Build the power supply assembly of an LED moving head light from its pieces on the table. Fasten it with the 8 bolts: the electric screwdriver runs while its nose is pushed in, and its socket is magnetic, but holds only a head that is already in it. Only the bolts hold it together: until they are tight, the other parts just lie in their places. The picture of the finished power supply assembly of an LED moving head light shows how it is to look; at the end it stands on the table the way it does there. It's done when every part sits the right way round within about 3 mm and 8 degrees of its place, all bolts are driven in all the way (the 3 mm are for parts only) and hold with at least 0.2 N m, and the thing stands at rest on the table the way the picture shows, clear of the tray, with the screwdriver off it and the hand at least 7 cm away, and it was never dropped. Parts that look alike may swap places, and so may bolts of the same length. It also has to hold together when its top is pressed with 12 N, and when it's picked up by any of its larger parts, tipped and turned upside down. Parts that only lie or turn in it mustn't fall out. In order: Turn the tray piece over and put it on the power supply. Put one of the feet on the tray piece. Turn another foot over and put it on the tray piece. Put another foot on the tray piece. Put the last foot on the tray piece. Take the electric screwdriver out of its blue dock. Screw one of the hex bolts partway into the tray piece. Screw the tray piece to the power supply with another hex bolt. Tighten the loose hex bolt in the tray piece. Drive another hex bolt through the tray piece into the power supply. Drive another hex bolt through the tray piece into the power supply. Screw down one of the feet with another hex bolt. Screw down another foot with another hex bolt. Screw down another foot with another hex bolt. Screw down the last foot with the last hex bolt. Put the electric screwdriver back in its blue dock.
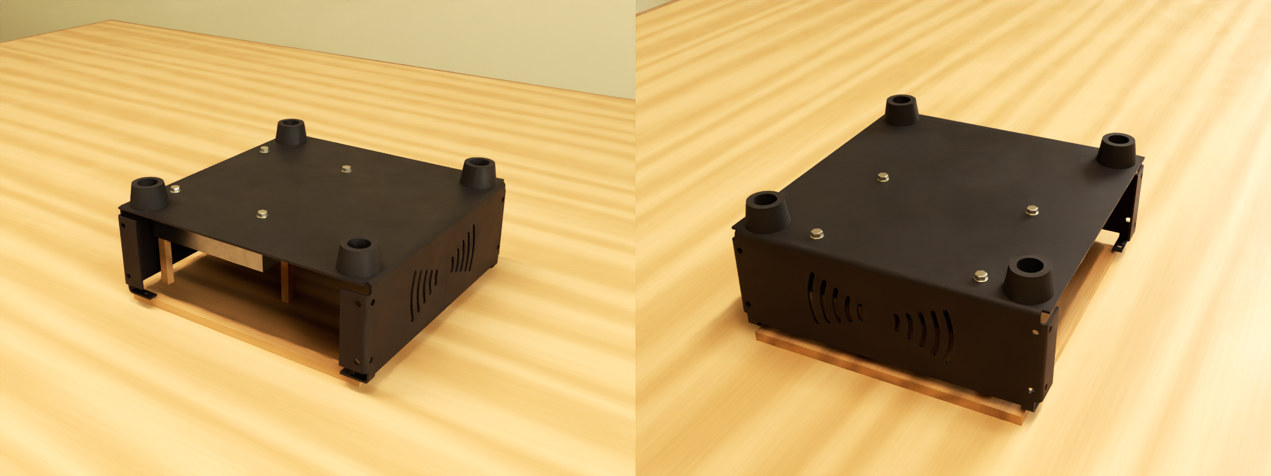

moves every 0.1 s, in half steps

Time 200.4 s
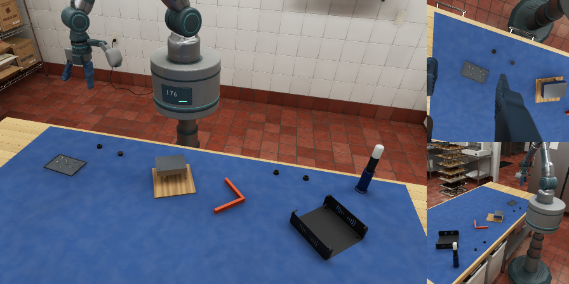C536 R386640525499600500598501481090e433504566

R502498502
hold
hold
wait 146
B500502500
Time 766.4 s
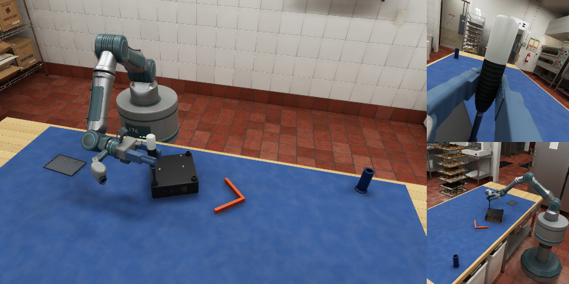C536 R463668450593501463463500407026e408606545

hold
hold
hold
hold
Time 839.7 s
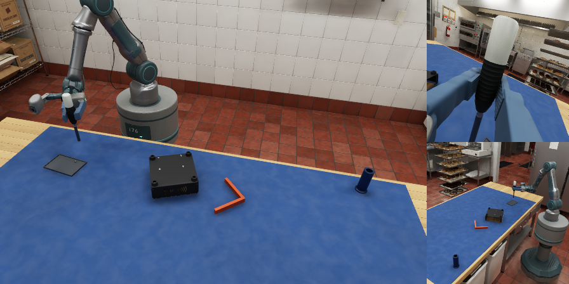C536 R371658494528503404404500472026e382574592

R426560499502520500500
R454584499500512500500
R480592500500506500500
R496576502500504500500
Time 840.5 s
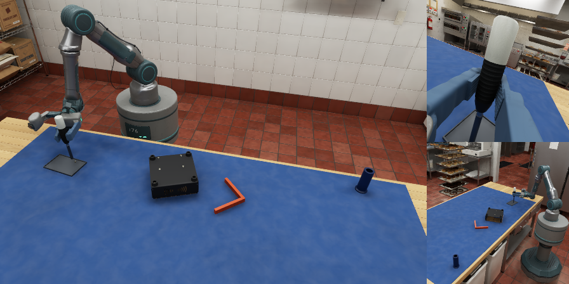C536 R357682494515504401401500485026e366589578

hold
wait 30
R504498502
R510500501
R514502497
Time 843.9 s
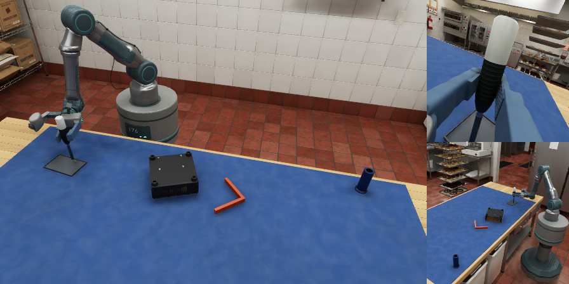C536 R358683493515504401401500485026e366589577

R514504497
R512504499
hold
hold
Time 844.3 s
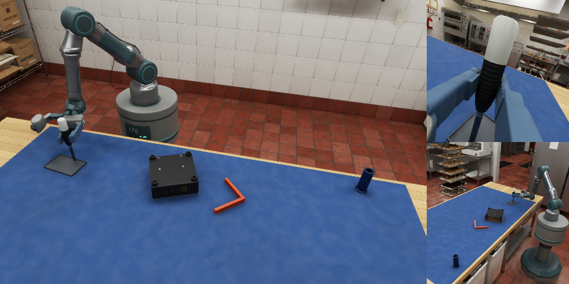C536 R359684493515504401401500485026e367590576

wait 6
R502498500
R504500500
R504500500
R504500500
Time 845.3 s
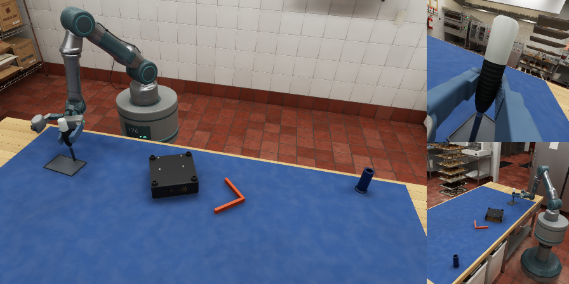C536 R360685493515504401401500485026e366591575

R502500500
R502500500
R502500500
R504502500
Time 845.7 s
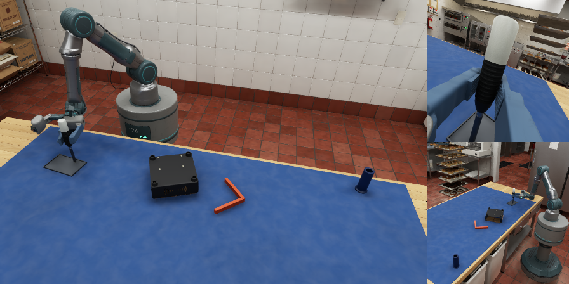C536 R360685492515504401401500485026e366591575

hold
R502496502
hold
hold
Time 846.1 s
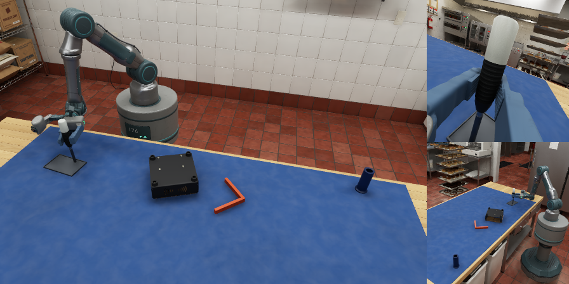C536 R360686492515504401401500485026e366591575

hold
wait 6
R500498500500496500500
R498500500500490500500
R492500499500478500500
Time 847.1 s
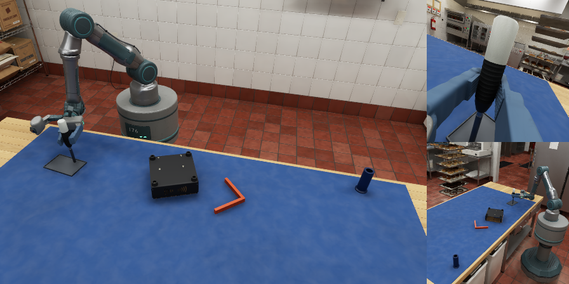C536 R359686492519504402402501481026e365592575

R486500499500470500500
R482500500500464502500
R482500502500464502500
R482498502500464502500
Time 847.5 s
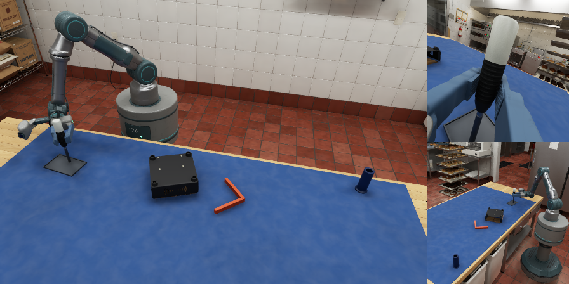C536 R356686492542504409409501458026e357597577

R484500502500464500500
R483500504498462502500
R483498504498464502500
R483498504500464502500
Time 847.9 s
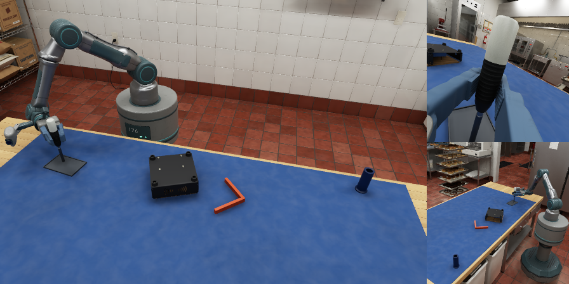C536 R352686492563504422422500437026e350604575

R483498504500464500500
R481498506498464500500
R483498506498466500500
R485498507500470502500
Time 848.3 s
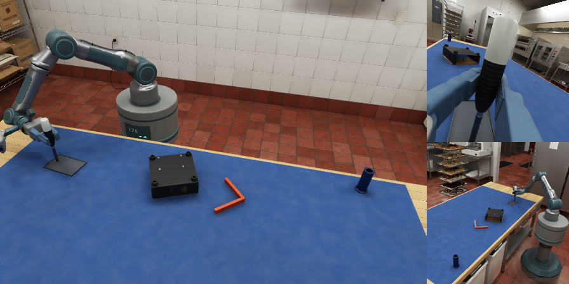C536 R348686493581504442442501419026e344615571

R491498505500476502500
R496498504498488500500
hold
hold
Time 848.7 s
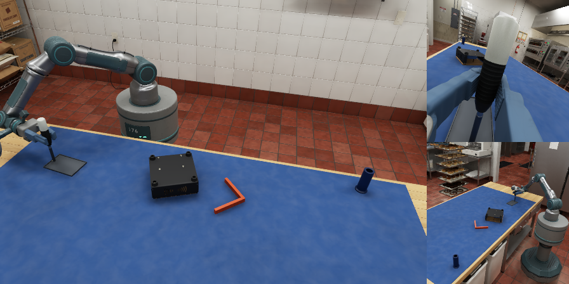C536 R345686494588504454454501411026e343620569

hold
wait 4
R502490502
R502482502
R511480495505498507500
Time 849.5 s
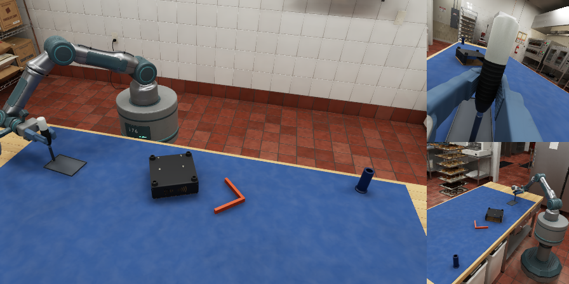C536 R345685494588504453453501412026e343619570

R525490486514494518500
R543504476523492530500
R553518471528492539500
R557528476527492547500
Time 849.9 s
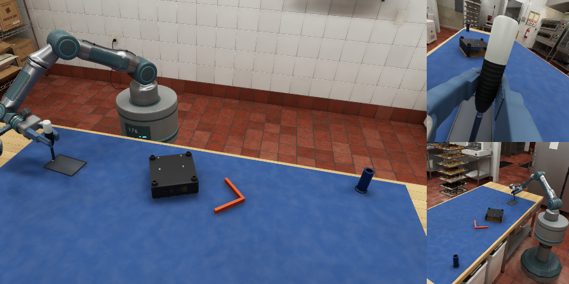C536 R352686489587528460457506410026e351611568

R556536482525492551500
R556538487521492554500
R553540493516492556500
R546538499511492553500
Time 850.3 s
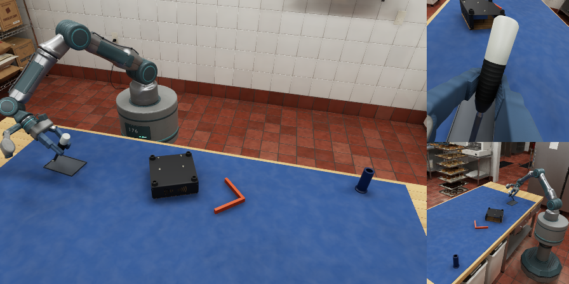C536 R362694486574560471460505408026e365599566

R540536504505494547500
R528532505502496536500
R516526504502496522500
R506516503501498510500
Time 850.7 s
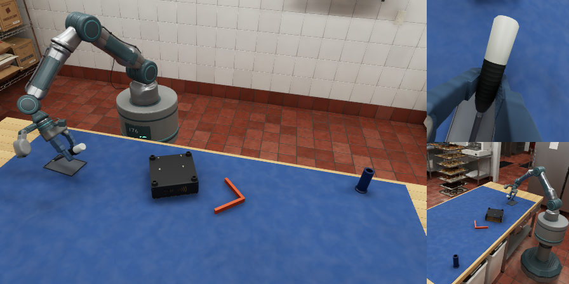C536 R370702486553582476464496407026e375593566

R504506502
hold
hold
hold
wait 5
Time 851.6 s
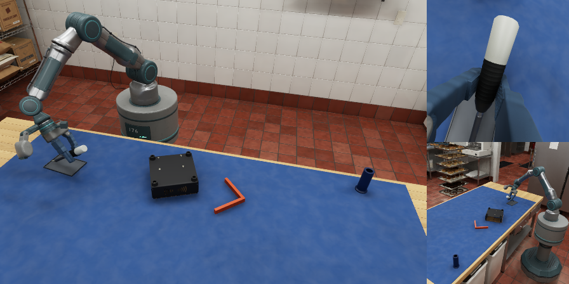C536 R370704486552582477464496407026e376593566

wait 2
R499498506500498500500
R499498510500494500500
R501500512500494500500
R501500512500494500500
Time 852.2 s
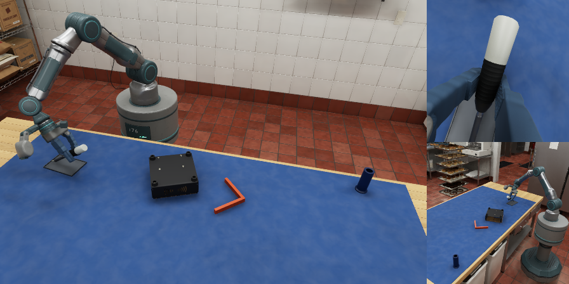C536 R369704487552582478467496406026e375593566

hold
R502498504
hold
R502500502
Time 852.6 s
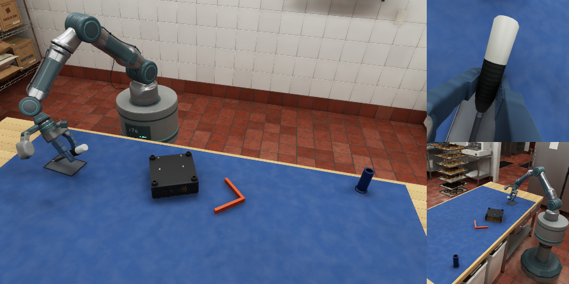C536 R369705488553582479469496405026e375593566

R502500502
R502500502
R502500502
R502500502
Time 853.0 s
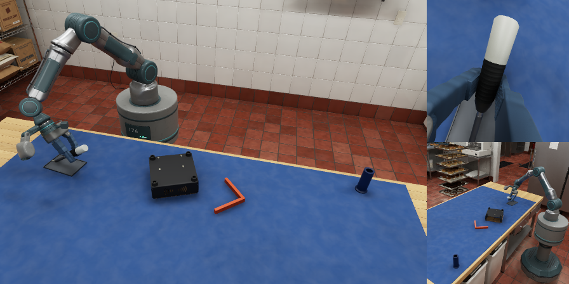C536 R369705488553582479469496405026e375593566

R502496502
hold
hold
hold
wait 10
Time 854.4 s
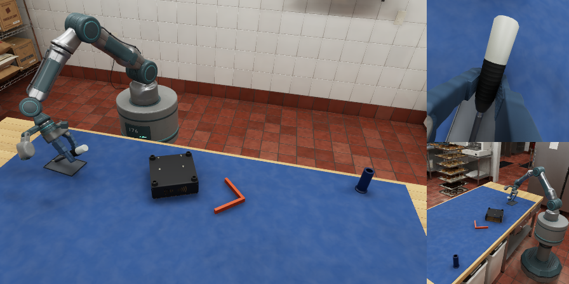C536 R369705488553582479469496405026e375593566

R498496504
R496496504
R494496503500498498500
R496496504
